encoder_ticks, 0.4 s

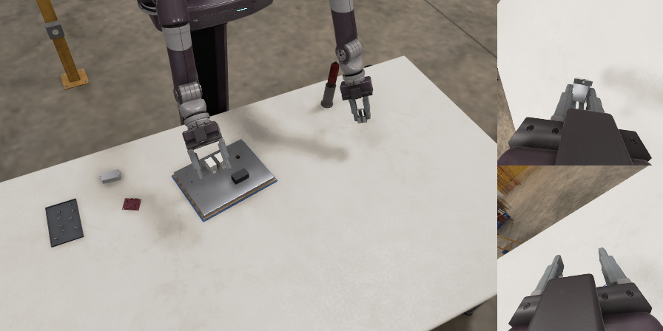R joints 7 59 6 93 -8 -36 21, 681 -247 263, 85 -2 -53, -19 -95 -26, 69. L joints 13 47 41 65 2 -4 -52, 595 310 158, 50 12 -86, -50 -77 -40, 29. Torso joints 834. Base. Camera 1346 -469 1193, -55 27 -79, 42 91 2
2129,2715,2113,3102,1956,1643,2291,69,2195,2584,2514,2783,2067,2005,1462,29,834,0,0,2048

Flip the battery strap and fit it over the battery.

2141,2742,2118,3066,1722,1502,2291,69,2166,2605,2558,2700,1945,1712,1426,0,824,0,0,2048
